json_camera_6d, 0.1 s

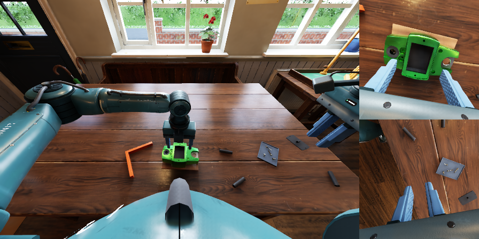R 351 46 300, 0 73 68, 6 -68 73, 22. L -1 107 491, 0 74 67, 100 4 -5, 76. Base. Head 0 43. Camera 522, 0 -73 -68
{"right": {"position": [0.351, 0.046, 0.300], "rotation": [-0.998, -0.044, 0.043, 0.062, -0.682, 0.728], "gripper": 0.022}, "left": {"position": [-0.001, 0.107, 0.491], "rotation": [0.063, -0.674, 0.736, 0.998, 0.041, -0.047], "gripper": 0.076}, "base": [0.000, 0.000, 0.000], "head": [-0.001, 0.752]}

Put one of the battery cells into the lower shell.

{"right": {"position": [0.350, 0.046, 0.300], "rotation": [-0.998, -0.044, 0.045, 0.063, -0.681, 0.730], "gripper": 0.022}, "left": {"position": [-0.001, 0.100, 0.484], "rotation": [0.063, -0.674, 0.736, 0.998, 0.041, -0.047], "gripper": 0.076}, "base": [0.000, 0.000, 0.000], "head": [-0.001, 0.751]}
